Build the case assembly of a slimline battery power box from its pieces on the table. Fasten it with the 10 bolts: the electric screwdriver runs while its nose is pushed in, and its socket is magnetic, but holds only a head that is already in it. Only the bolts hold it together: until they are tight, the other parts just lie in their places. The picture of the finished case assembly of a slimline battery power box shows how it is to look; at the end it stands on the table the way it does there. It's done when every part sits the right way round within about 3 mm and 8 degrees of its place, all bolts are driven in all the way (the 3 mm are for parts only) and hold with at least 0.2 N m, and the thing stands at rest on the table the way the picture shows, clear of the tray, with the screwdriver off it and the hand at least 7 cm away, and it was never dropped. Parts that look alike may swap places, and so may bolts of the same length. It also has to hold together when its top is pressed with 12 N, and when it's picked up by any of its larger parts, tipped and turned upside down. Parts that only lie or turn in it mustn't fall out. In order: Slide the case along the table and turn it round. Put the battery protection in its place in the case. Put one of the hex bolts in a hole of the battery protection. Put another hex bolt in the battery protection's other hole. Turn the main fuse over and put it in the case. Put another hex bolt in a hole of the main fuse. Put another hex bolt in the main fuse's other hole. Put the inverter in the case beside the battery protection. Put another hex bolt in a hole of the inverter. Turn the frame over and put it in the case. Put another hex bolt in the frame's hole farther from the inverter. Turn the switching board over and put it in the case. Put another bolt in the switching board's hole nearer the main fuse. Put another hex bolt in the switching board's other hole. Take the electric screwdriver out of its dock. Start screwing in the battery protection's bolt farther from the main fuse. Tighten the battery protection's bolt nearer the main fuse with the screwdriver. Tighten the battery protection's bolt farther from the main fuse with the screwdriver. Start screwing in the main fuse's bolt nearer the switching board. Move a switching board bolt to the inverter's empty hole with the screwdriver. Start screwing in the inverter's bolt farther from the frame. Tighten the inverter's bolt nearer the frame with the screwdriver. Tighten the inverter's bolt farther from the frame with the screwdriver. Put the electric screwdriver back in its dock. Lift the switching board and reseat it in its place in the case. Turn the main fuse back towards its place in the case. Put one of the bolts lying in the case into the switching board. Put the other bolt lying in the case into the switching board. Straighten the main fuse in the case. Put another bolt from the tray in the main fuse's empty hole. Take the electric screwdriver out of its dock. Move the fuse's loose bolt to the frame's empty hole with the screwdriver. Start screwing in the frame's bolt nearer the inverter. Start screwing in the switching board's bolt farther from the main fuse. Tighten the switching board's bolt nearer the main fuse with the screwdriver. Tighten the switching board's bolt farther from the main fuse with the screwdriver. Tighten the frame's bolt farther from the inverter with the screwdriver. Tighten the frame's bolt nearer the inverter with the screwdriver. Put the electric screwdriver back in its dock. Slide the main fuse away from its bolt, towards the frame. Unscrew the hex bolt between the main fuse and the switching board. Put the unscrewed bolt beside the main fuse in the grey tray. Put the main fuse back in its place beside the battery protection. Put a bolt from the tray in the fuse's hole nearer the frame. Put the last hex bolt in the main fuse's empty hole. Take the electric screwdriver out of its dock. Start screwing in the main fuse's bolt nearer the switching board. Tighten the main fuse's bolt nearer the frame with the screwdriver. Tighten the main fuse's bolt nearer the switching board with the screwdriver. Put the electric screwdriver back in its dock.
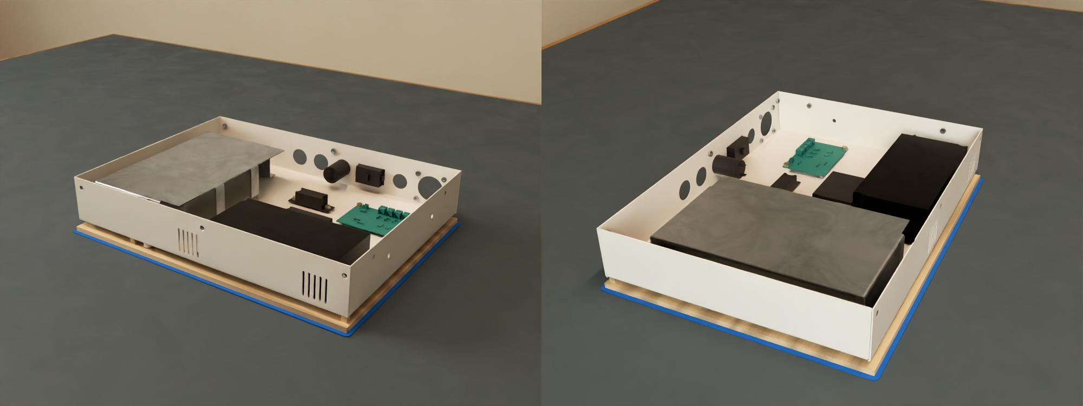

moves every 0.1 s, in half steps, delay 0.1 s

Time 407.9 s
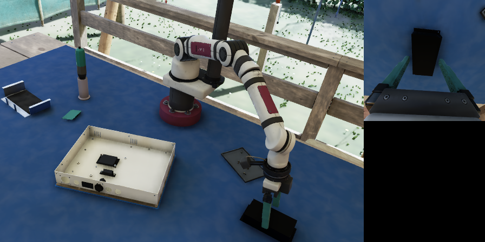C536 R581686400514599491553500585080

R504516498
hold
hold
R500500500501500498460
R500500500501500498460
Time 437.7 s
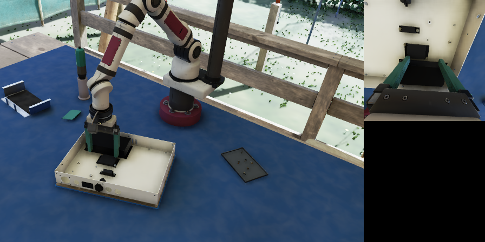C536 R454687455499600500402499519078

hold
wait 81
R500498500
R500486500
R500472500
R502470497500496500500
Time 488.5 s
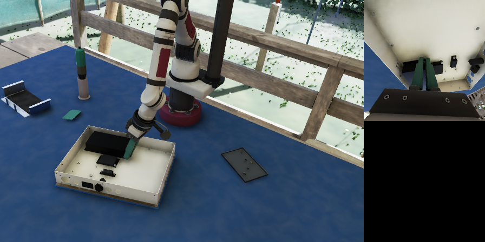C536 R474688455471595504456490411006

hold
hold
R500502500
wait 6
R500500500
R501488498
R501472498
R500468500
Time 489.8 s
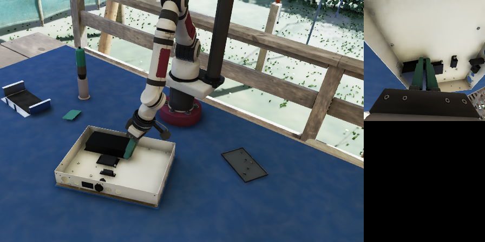C536 R474688455471595504456490411006

R498474499
R500480493502502501500
R505484486504502501500
R513486475506500499500
R520488465507500497500
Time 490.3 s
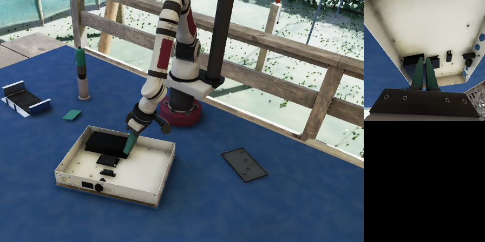C536 R475681453470595505455491411006

R528492461508500496500
R534496463506500495500
R530500472504500495500
R524500480504500495500
R513500489
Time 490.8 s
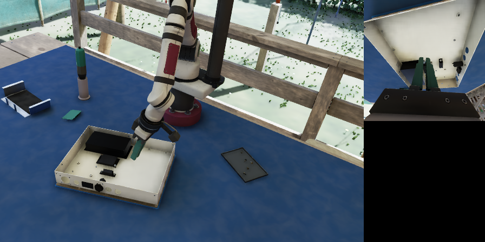C536 R482679445473596512455498411006

R504500495
hold
hold
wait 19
R499500502
R493500510497500500500
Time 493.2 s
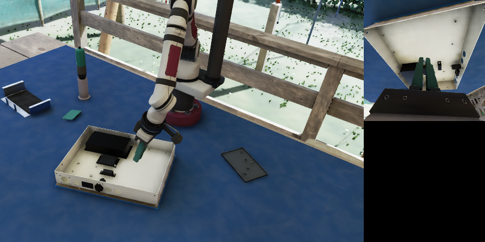C536 R483679443474596512455499411006

R485500521496500502500
R479502529495500504500
R475502534495500504500
R473502534494500505500
R473504534494500505500
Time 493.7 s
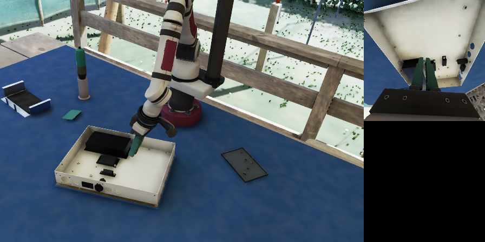C536 R478680450472596508455494411006

R481518526
R491532516499500502500
R495536506
R499532502
R500520500
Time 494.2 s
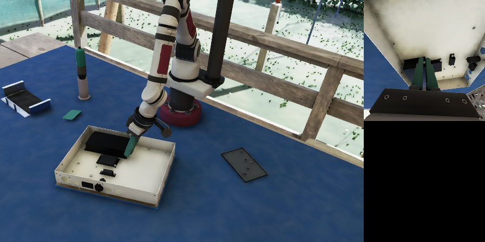C536 R475686455470595505456491411006

hold
hold
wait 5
R500502500
R500504500
R500504500
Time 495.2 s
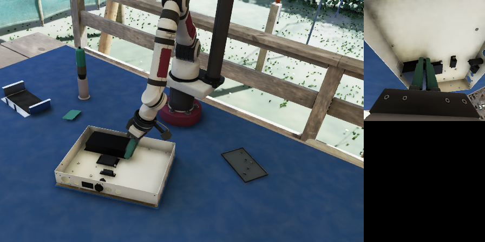C536 R475688455470595505456491411006

R500504500
R500504500
R500504500
R500500500
hold
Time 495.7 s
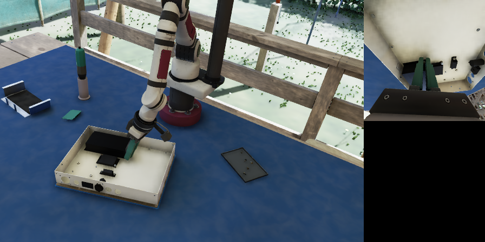C536 R475689455470595505456491411006

hold
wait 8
R500498500
R499498502
R497498500
R498502499
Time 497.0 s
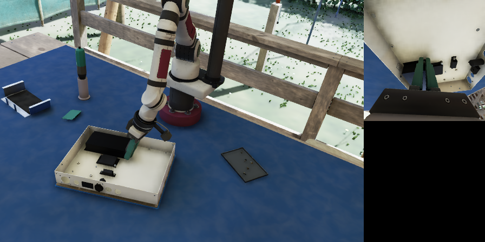C536 R475689455470595505456491411006

R500506500
hold
hold
hold
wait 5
R500500500
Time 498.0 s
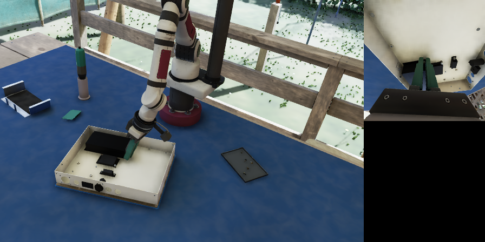C536 R474689455470595505456491411006

R500498500
hold
R499498502
R499502502
R499504502
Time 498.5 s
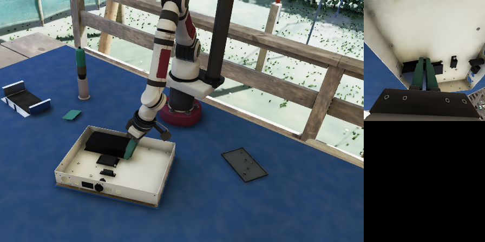C536 R474688455470595505456491411006

R499504502
hold
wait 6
R500502500
R500498500
hold
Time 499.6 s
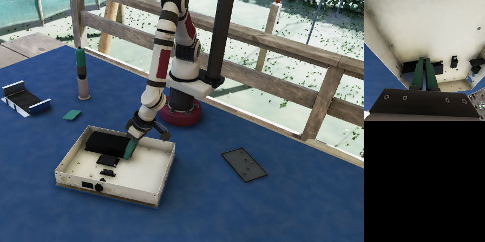C536 R474689455470595505456491411006

R500498500
R501502498
R501504498
R500504500
hold
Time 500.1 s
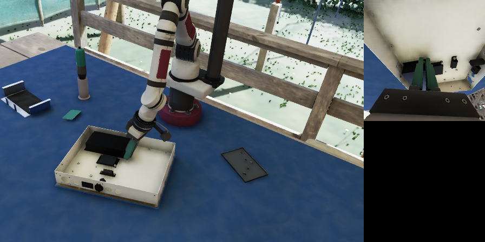C536 R474689455470595505456491411006

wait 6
R500502500
R500500500
R500498500
R498498499
R498500499
R498504499
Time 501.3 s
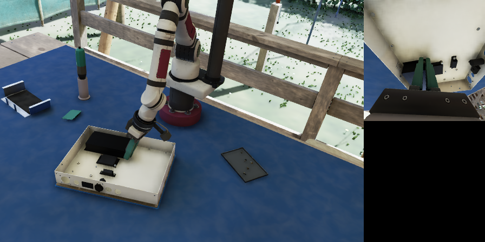C536 R474689455470595505456491411006

R500504500
hold
hold
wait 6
R500500500
R500498500
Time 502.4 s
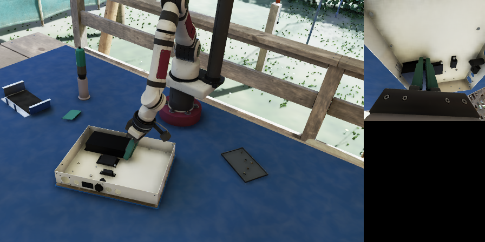C536 R474689455470595505456491411006

hold
R502500501
R503504500
hold
R500504500
